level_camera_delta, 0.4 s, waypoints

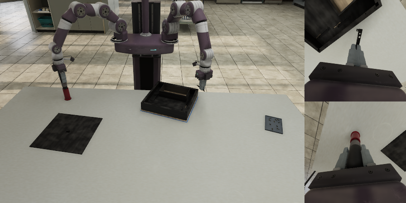R -603 721 1314, -1 100 1, 63 1 -78, 35. L 320 720 1209, 0 100 0, 92 0 38, 2. Base. Camera 877, 0 56 83, 100 0 0

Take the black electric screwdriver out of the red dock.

R500494500500500500490 L490502500500499500502 B500499500
